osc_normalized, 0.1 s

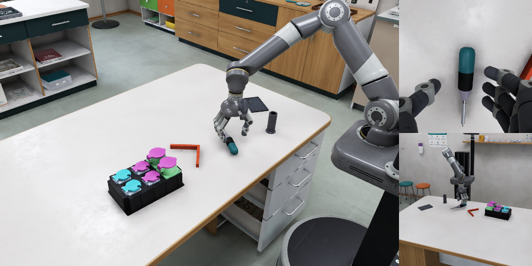R 570 204 78, 1 1 -100, 57 82 1, 74, tips 0 -57 176, 30 41 178, 0 41 178, -30 43 178. Base. Camera -129 1197 915, 55 -61 -57, -74 -67 1

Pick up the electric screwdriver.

[-0.003, 0.002, 0.001, -0.003, 0.005, 0.012, 0.19, 0.000, 0.020, 0.000, 0.000, 0.000, 0.000, 0.000, 0.000, 0.000, 0.000, -0.023, 0.000, 0.000, 0.000, 0.000]
